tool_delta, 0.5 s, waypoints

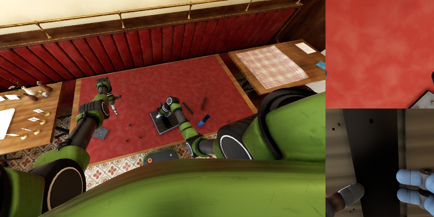R 7 913 368, 0 100 1, 91 0 41, 35, tips 0 -26 127, 12 26 130, -12 26 130. L -409 841 442, 0 100 0, 23 0 -97, 126, tips 0 75 145, 12 -74 147, -12 -74 147. Base. Camera 1737, 0 90 44, 100 0 0

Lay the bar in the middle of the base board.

R501496498499500500485t500519490i500484493m500484493 L496500501500500500500 B500477500
